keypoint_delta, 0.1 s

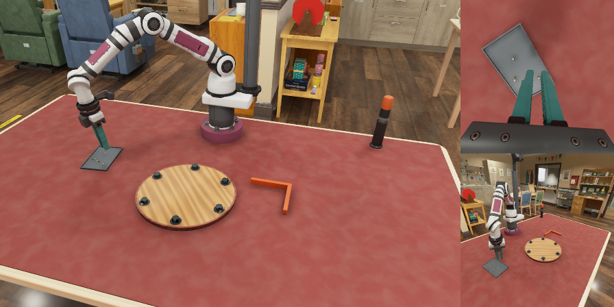R -424 651 1061, 11 99 11, 72 0 -69, 12. Camera 724, 1 54 84, 100 -1 0

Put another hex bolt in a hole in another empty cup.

R458528510507499498499499503
